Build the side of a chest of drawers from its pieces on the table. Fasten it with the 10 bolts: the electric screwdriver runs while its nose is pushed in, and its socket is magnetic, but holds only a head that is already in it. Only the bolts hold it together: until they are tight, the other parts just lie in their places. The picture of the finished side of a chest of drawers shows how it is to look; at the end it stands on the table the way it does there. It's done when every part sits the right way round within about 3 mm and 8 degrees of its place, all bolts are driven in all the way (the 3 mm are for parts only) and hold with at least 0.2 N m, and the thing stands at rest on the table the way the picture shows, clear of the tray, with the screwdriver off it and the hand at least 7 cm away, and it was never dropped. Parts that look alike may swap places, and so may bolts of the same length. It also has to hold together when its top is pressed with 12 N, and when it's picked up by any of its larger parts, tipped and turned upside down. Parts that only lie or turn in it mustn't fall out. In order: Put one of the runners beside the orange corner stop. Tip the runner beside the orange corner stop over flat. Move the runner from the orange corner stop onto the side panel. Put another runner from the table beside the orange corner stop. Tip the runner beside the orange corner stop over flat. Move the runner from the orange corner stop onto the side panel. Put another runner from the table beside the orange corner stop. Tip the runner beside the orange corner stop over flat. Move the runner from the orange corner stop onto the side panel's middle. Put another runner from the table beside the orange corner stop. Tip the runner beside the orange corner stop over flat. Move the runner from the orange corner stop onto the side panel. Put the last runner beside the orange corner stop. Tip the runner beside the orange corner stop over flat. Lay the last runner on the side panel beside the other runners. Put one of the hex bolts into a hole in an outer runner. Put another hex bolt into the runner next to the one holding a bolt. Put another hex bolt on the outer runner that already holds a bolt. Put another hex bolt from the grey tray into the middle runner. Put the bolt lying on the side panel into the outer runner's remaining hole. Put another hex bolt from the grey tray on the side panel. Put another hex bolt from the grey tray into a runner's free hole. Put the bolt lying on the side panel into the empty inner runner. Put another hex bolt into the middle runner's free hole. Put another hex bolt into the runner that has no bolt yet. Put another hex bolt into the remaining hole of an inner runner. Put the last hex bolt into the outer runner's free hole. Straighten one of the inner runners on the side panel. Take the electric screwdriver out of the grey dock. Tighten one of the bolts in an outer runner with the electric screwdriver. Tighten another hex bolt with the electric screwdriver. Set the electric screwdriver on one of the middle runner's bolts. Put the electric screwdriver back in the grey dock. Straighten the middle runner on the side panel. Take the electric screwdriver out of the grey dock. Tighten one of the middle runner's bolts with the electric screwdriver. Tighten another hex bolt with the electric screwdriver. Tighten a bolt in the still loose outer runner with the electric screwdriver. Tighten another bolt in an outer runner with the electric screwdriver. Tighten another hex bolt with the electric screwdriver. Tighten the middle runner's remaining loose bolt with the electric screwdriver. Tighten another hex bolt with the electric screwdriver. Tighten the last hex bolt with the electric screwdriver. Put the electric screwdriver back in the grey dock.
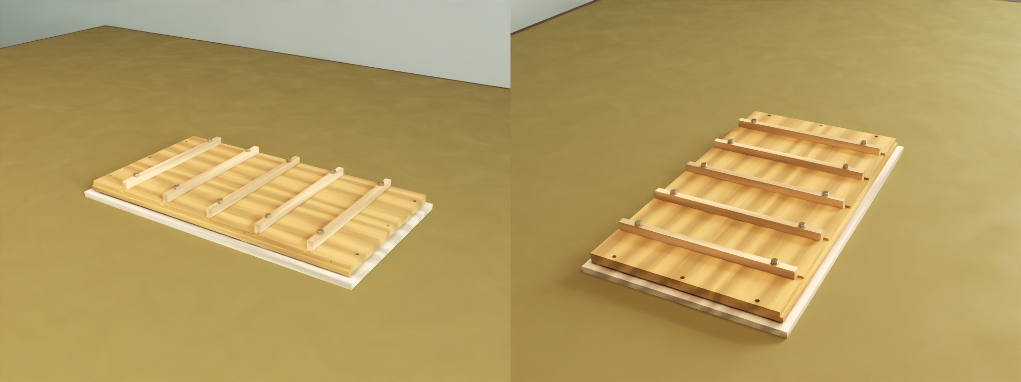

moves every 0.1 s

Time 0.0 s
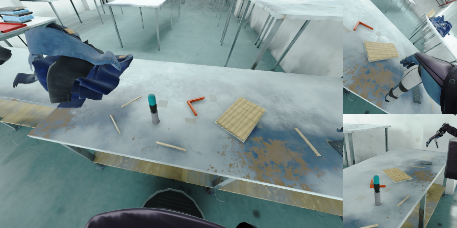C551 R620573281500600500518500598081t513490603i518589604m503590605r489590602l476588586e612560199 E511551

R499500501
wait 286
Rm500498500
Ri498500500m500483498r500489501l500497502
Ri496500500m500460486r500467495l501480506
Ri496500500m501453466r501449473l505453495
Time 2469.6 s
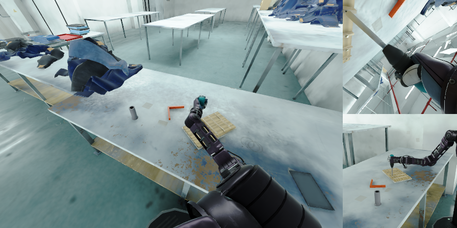C545 R553615388588502548452507587000t514538601i518543603m504539601r491539600l476552591e559619290 E466544

R499502499
R499502499
hold
hold
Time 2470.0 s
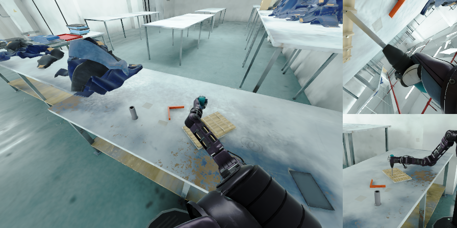C545 R553615388588503548452507587000t514538601i518543603m504539601r491539600l477552591e559619290 E466544

R499502500
hold
R499502499
hold
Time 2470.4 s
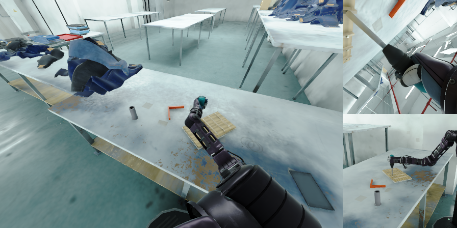C545 R553615388588502548452507587000t514538601i518543603m504539601r491539600l477552591e559619290 E466544

hold
R499502500
hold
R499502499
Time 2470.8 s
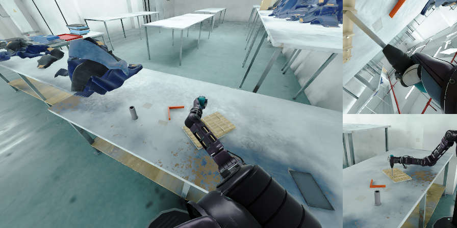C545 R553615389588502548452507587000t514538601i518543603m504539601r491539600l477552591e559619290 E466544

hold
hold
R499502500
hold
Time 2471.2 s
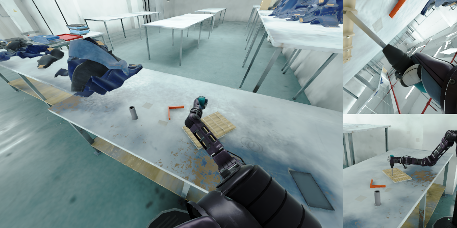C545 R553615389588502548452507587000t514538601i518543603m504539601r491539600l477552591e559619290 E466544

R499502499
hold
hold
R499502500
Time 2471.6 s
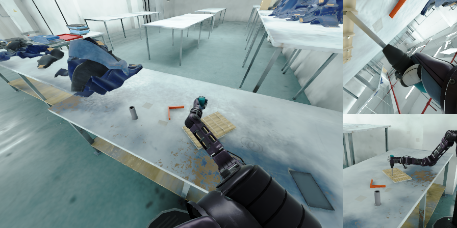C545 R553616388588502548452507587000t514538601i518543603m504539601r491539600l477552591e559619290 E466544

hold
hold
hold
Re454524482
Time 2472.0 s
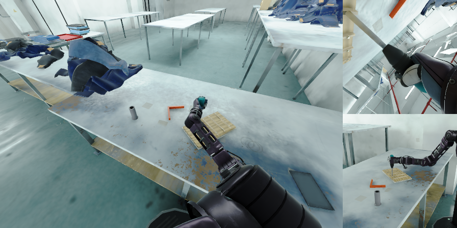C545 R553615389587502548452507587000t514538601i518543603m504539601r491539600l477552591e559620290 E466544

Rl499500500
R499503497
hold
Rl501499500
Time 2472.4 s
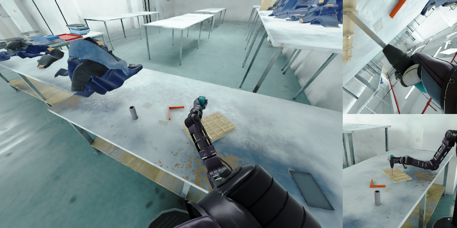C545 R553616388588502548452507587000t514538601i518543603m504539601r491540600l476552591e548625286 E466544

hold
R498502499
hold
R499503500
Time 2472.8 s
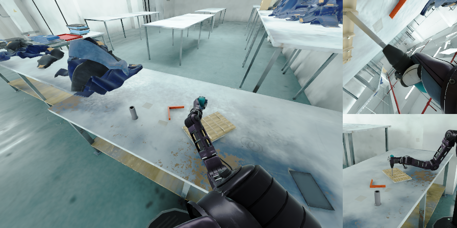C545 R553616388587502549451507587000t514538601i518543603m504539601r491540600l477552592e548625286 E466544

hold
hold
R499502499
hold
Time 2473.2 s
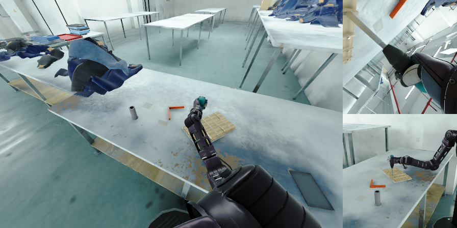C545 R553616388587503548452507587000t514538601i518543603m504539601r491540600l477552592e548625286 E466544

hold
hold
hold
Re494503497
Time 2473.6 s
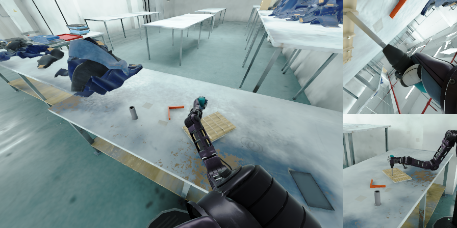C545 R553616388588502548452507587000t514538601i518543603m504539601r491540600l477552592e547625286 E466544

hold
R499500500i498480488
R501498501499500501500
R505500502498500503500
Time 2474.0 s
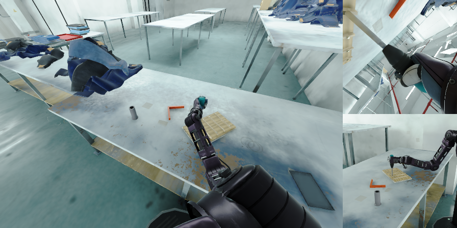C545 R553615389587504548451507587000t514538601i518543603m504539601r491540600l477552592e546626286 E466544

R508502504497500506500
R510503505496500508500
R510504505495500508500
R510504505495500508500
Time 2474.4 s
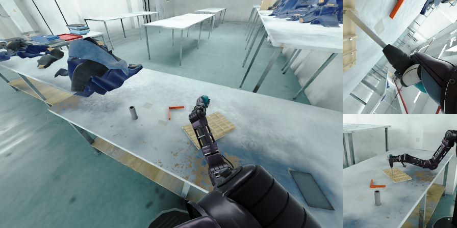C545 R557617391586517548451507587000t514538601i518543603m504539601r491540600l477552592e549624288 E466544

R510505505495500509500
R510505505495500509500
R510505506495500509500
R509505506495500509500
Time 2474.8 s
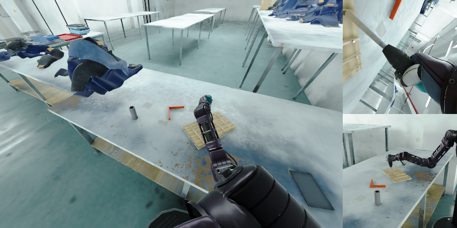C545 R561619393584530546450507586000t514538601i518543603m504539601r491540600l477552592e551622291 E466544

R509505505495500508500
R507504504496500507500
R505502503497500506500
R502498501
